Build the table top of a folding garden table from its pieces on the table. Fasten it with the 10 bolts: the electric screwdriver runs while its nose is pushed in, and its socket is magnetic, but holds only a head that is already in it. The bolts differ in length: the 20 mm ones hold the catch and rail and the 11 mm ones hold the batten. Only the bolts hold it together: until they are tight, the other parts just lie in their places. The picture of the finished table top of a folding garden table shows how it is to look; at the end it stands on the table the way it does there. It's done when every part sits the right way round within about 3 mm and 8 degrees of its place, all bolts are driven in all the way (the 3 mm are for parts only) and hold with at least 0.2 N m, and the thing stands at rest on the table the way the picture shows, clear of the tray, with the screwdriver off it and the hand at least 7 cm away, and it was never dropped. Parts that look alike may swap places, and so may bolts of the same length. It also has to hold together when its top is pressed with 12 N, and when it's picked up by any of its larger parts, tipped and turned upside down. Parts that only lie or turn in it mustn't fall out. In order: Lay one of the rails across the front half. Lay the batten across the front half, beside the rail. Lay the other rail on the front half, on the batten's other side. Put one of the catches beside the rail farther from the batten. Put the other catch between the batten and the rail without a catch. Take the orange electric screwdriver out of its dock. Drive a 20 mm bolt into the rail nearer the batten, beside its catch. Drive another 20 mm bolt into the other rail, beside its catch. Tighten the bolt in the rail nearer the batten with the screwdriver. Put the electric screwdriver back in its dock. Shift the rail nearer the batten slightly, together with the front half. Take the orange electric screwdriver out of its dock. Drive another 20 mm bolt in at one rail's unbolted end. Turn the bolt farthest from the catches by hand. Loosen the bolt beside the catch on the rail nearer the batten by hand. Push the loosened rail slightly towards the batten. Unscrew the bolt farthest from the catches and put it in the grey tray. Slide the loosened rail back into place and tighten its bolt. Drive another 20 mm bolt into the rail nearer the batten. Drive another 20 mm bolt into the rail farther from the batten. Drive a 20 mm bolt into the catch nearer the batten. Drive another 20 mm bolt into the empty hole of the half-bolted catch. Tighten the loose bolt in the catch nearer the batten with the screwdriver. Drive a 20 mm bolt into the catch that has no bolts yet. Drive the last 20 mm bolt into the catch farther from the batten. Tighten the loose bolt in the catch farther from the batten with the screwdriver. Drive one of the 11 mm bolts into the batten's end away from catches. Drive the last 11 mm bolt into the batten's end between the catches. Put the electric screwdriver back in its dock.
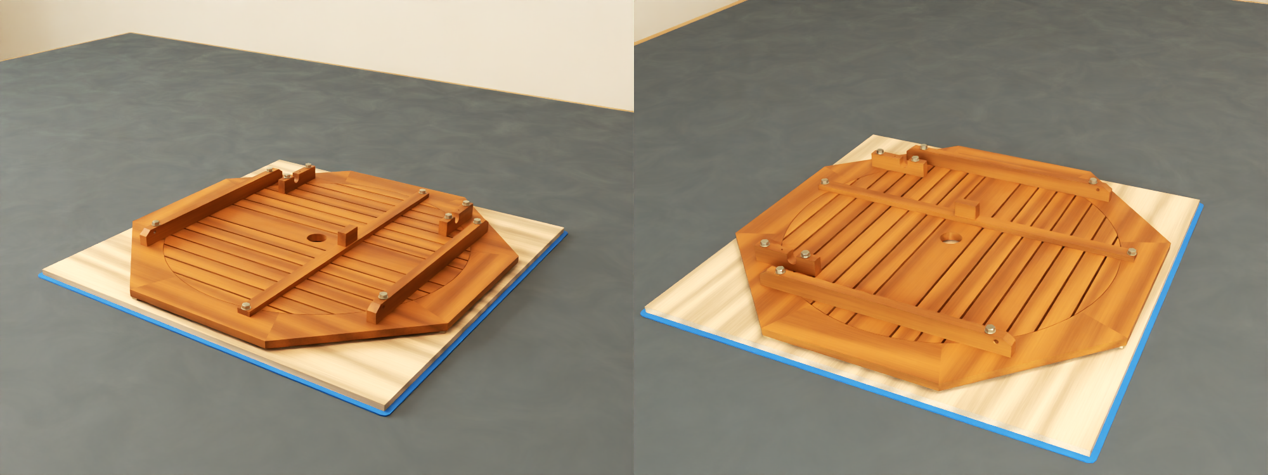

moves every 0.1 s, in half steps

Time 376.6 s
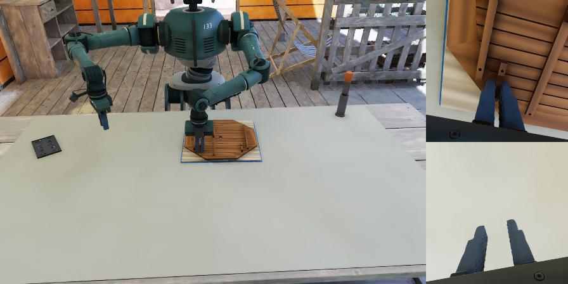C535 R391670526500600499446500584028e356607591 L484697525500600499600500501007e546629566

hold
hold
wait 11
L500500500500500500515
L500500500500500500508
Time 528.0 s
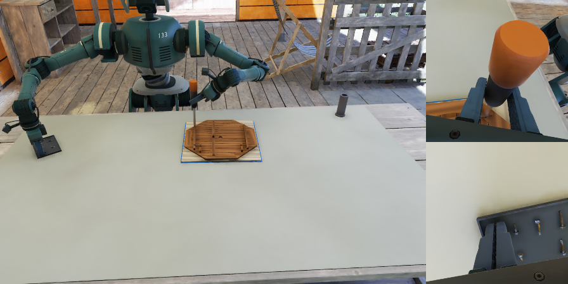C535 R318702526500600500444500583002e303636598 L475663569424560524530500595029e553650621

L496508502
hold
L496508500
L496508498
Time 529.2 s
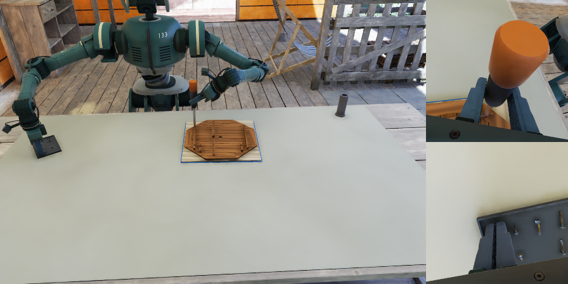C535 R318702526500600500444500583002e302636598 L475663569424560525530499595029e553651620

hold
hold
Le496510500
hold
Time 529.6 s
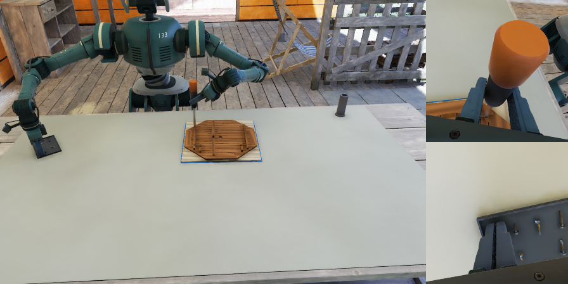C535 R318702526500600500444500583002e302636598 L475663569424560525530499595029e552651620

hold
hold
hold
hold
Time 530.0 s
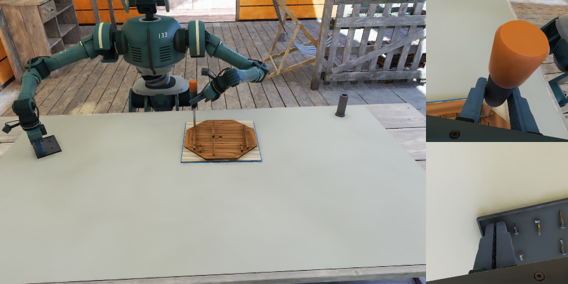C535 R318702526500600500444500583002e302636598 L475663569424560525530500595029e552652620

hold
hold
hold
hold
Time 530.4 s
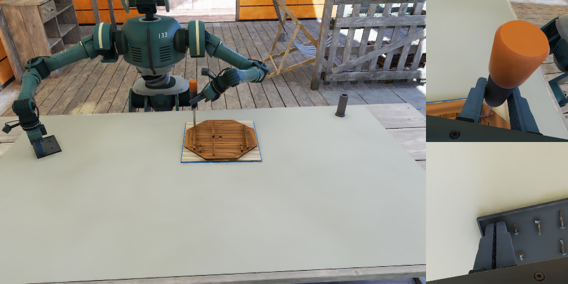C535 R318702526500600500444500583002e302636598 L475663569424560525530500595029e552652620

hold
hold
hold
hold
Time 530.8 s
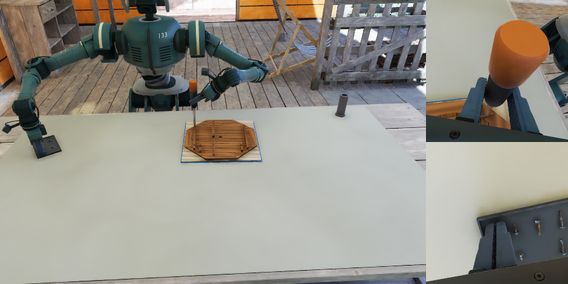C535 R318702526500600500444500583002e302636598 L475663569424560525530500595029e552652620

hold
hold
hold
hold
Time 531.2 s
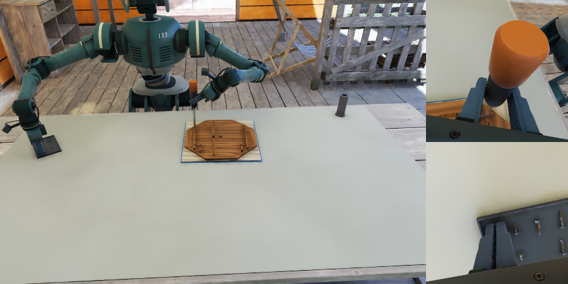C535 R318702526500600500444500583002e302636598 L475663569424560525530500595029e552652620

hold
hold
hold
hold
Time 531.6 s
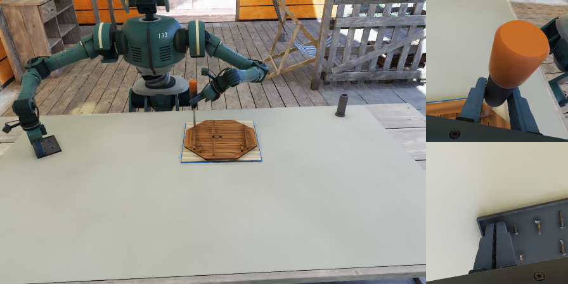C535 R318702526500600500444500583002e302636598 L475663569424560525530500595029e552652620

hold
hold
hold
hold
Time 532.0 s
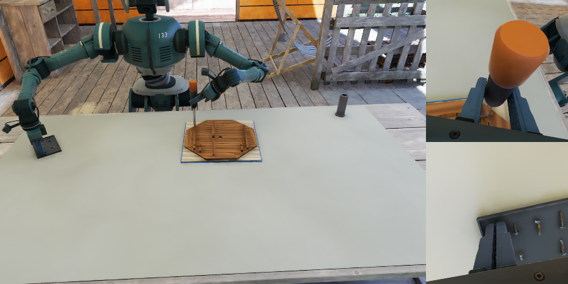C535 R318702526500600500444500583002e302636598 L475663569424560525530500595029e552652620

hold
L500506500
L500504500
L500498500
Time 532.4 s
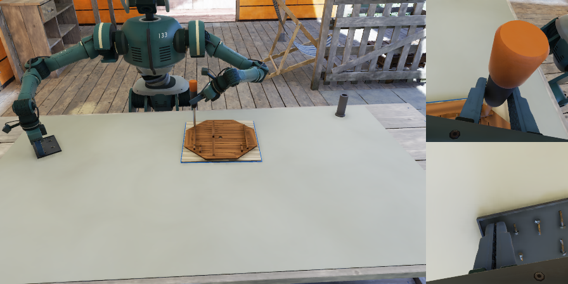C535 R318702526500600500444500583002e302636598 L475663569424560525530499595029e552652620

L500490500
L500484500
L500478500
L500474498
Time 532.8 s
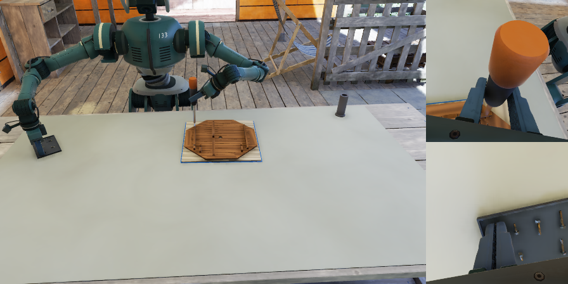C535 R318702526500600500444500583002e302636598 L475659569424560525530499595029e552651619

L500474496
L498478494
L498484490
L499490488
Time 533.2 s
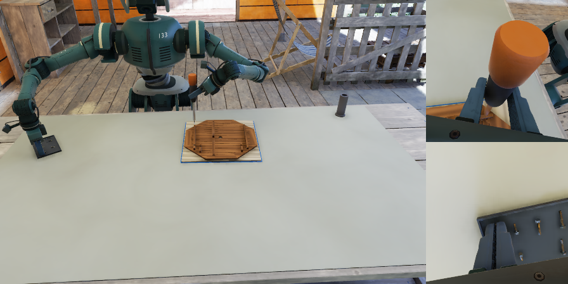C535 R318702526500600500444500583002e302636598 L475655567424560525531499595029e552650616

L498494490
L498498494
hold
hold
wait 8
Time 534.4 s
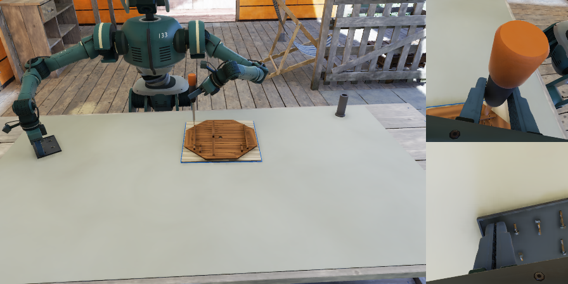C535 R318702526500600500444500583002e302636598 L475655566424560525531499595029e551651615

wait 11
L500500502
L500502506
L502504508
L502506510
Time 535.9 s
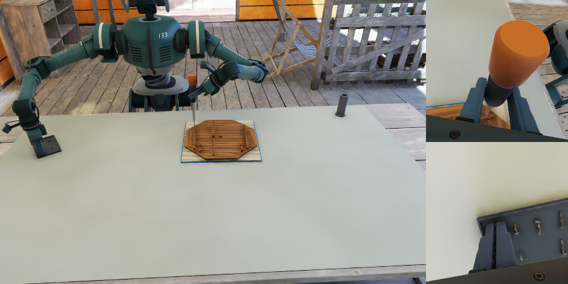C535 R318702526500600500444500583002e302636598 L475655567424560525530499595029e552651616

L500506510
L500506508
L502504506
L502504504
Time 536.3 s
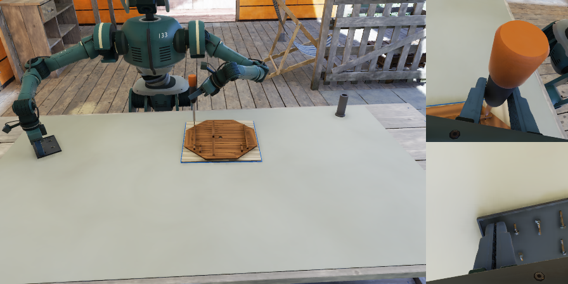C535 R318702526500600500444500583002e302636598 L475657569424560525530499595029e552650618

hold
L500500500
L500500500
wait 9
L500500500
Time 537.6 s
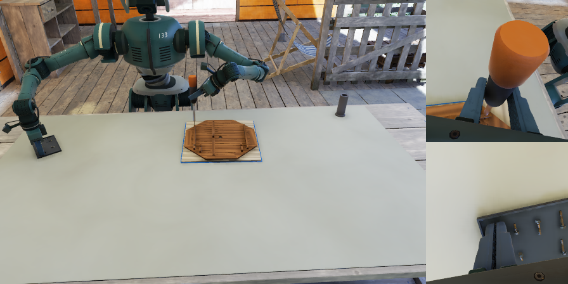C535 R318702526500600500444500583002e302636598 L475658569424560525531499595029e552650618

L502502500
L502506500
L500508498
L500508500
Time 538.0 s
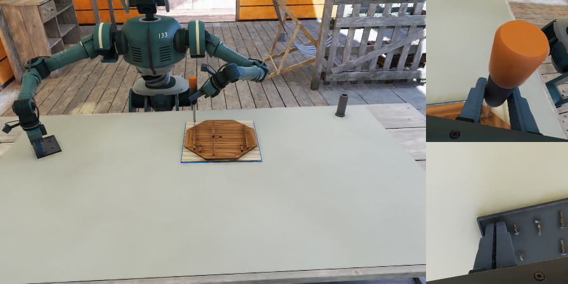C535 R318702526500600500444500583002e302636598 L475659569424560525531499595029e552651619

L500508500
L500508500
L500508500
L500508500
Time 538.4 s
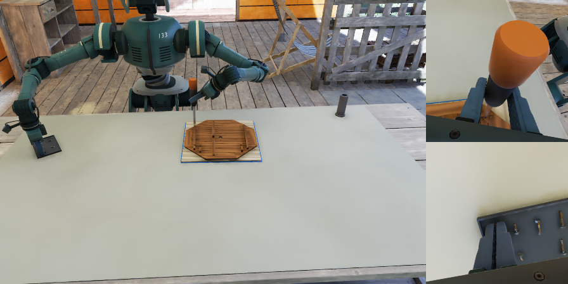C535 R318702526500600500444500583002e302636598 L475661569424560525531499595029e552651619

L500508500
L500508500
L500508500
L500498500
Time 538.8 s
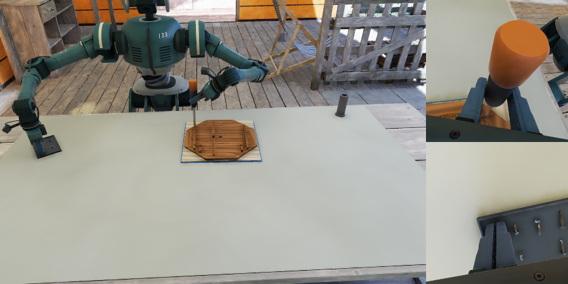C535 R318702526500600500444500583002e302636598 L475662569424560525530499595029e552652620

L500498500
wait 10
L500502500
L500504500
L500506500
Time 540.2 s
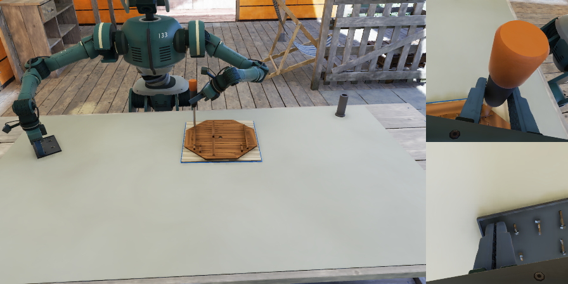C535 R318702526500600500444500583002e302636598 L475662569424560525530499595029e552652620

L500508500
hold
hold
hold
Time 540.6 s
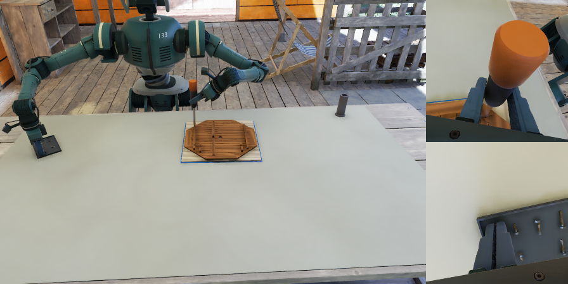C535 R318702526500600500444500583002e302636598 L475663569424560525530499595029e552652620

L500506500
L500508500
hold
hold
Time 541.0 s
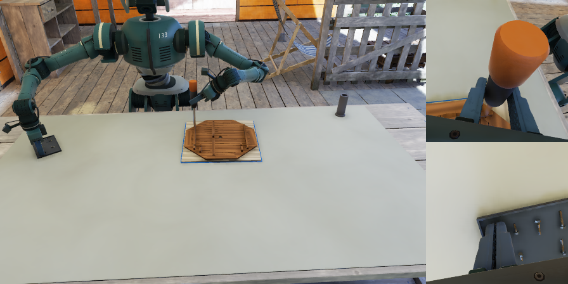C535 R318702526500600500444500583002e302636598 L475663569424560525530499595029e552652620

hold
hold
hold
hold
